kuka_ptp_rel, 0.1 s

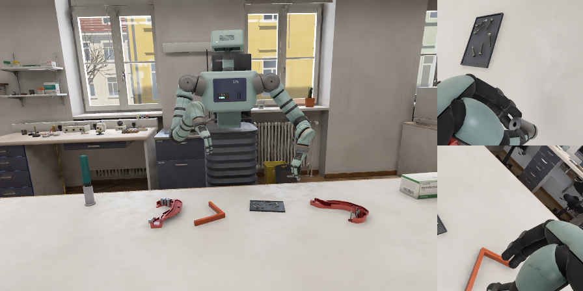R joints 19 15 -14 118 54 -111 58, 443 -136 243, -3 15 -99, 99 16 -1, 30, tips 12 18 104, 17 61 105, 3 61 105. L joints 10 38 -18 97 73 -93 2, 377 298 86, -24 25 -94, -65 67 35, 11, tips 13 -28 104, 18 -53 105, 3 -51 105. Torso joints 372. Base. Camera 1556 -149 515, -97 5 -22, 6 100 -3

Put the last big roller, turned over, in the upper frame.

R: PTP_REL {A1 -0.24, A2 0.10, A3 0.38, A4 -0.57, A5 0.63, A6 0.97, A7 -0.68}
L: PTP_REL {A1 1.54, A2 -0.20, A3 -1.89, A4 -0.33, A5 0.58, A6 -1.96, A7 -1.02}
L: GRIP(0.0)
